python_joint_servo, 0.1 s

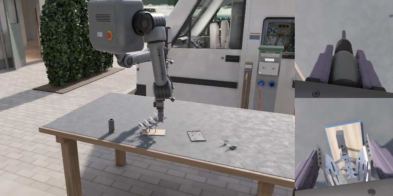R joints -1 13 -41 91 -38 -80 -53, 289 -58 116, 3 -4 -100, -74 -67 1, 83. L joints 30 0 0 69 -4 -100 94, 598 241 290, -1 0 -100, -100 1 1, 37. Torso joints 665. Base. Camera -932 -1284 820, 63 71 -31, 74 -67 -1
right.servo_j([-0.020, 0.225, -0.721, 1.587, -0.657, -1.390, -0.924])
right.gripper.move(0.083)
left.servo_j([0.530, -0.005, 0.002, 1.204, -0.071, -1.739, 1.636])
left.gripper.move(0.037)
torso.move(0.665)
base.move(0.000, 0.000, 0.000)

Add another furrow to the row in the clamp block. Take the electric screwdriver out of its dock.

right.servo_j([0.018, 0.252, -0.803, 1.581, -0.605, -1.388, -0.895])
right.gripper.move(0.074)
left.servo_j([0.531, -0.006, 0.005, 1.205, -0.072, -1.742, 1.634])
left.gripper.move(0.000)
